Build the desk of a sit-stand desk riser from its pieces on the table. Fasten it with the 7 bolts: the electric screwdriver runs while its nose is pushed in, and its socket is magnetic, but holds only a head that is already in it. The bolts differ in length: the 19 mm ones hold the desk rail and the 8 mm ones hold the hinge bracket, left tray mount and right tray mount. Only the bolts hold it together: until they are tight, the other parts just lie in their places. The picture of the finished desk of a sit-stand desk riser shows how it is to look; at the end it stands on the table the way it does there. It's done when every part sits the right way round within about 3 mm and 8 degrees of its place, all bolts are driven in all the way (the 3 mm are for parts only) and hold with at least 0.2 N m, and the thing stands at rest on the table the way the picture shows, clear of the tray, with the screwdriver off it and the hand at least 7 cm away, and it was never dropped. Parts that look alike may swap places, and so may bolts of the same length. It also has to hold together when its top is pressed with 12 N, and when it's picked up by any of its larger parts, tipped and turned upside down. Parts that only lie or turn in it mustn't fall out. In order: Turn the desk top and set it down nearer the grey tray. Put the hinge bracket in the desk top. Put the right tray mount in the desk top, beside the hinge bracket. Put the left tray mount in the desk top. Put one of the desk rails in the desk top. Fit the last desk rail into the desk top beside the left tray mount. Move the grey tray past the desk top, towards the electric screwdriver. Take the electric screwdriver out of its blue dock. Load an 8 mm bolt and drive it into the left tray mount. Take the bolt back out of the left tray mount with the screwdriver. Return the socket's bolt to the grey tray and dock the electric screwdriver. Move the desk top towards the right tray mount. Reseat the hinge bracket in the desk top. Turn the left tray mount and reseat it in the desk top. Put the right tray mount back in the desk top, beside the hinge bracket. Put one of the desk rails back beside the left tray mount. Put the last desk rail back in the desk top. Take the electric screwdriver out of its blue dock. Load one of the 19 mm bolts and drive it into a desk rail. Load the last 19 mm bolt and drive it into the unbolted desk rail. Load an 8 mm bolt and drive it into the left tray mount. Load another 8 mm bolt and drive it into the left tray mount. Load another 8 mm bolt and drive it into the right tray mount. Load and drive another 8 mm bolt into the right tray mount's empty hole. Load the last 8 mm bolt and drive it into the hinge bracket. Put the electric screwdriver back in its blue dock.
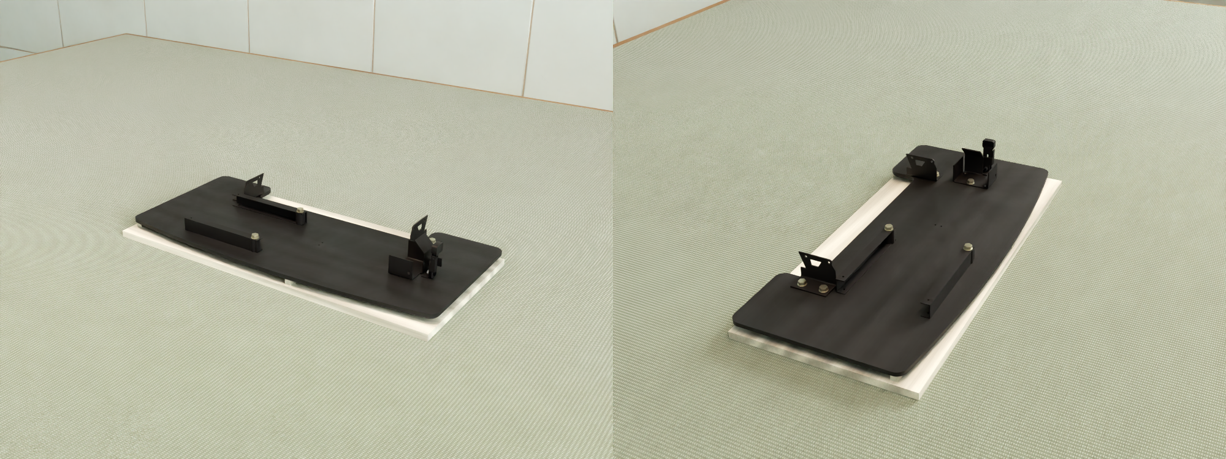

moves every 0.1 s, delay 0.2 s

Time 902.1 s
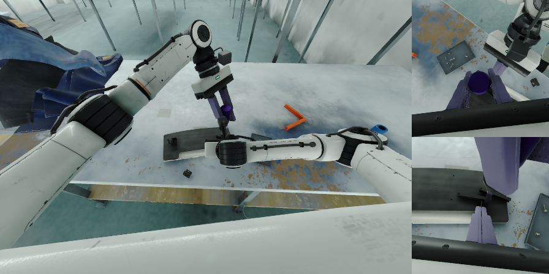C554 R515628331499582558600500501000e590573295 L520593332539585464431501427037e449551297 E494554

hold
hold
hold
hold
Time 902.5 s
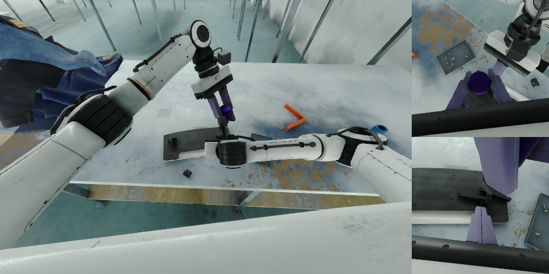C554 R515628331499581558600500501000e590573295 L520593332539585464431501427037e449552297 E494554

hold
hold
hold
hold
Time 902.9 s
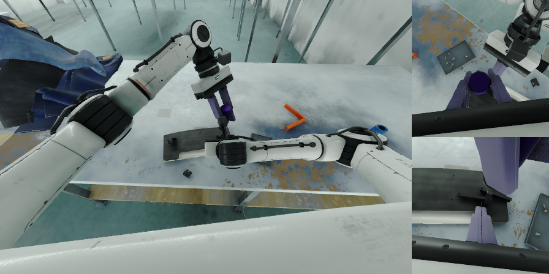C554 R515628331499581558600500501000e590573294 L520593332539585464431501427037e449552297 E494554

hold
hold
hold
hold
